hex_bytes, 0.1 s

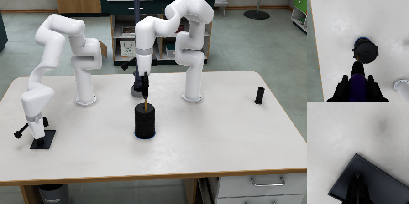R -575 1091 1274, 0 100 0, -57 0 82, 2. L -38 775 1341, 0 100 0, -11 0 99, 35. Camera 1119, 0 56 83, 100 0 0

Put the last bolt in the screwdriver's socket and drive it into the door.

8008017C0800800800FFF7FF80B7C2800800800FFF
